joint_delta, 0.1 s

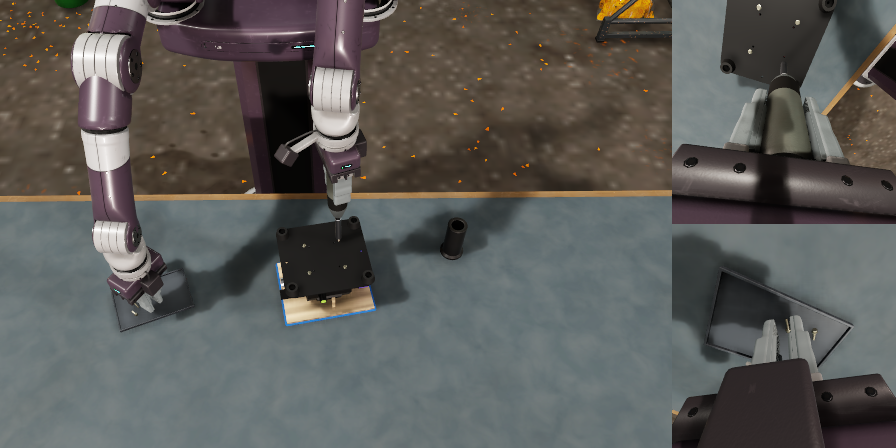R joints 6 75 18 57 0 30 -63, 533 -239 31, 0 1 -100, 83 -55 0, 14. L joints -9 41 -6 112 -1 34 118, 456 127 272, -1 1 -100, -95 -30 1, 35. Torso joints 813. Base. Camera 1145 117 1101, -59 1 -81, 2 100 -1

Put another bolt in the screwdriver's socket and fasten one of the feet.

L501504503499503493497490 B500500500
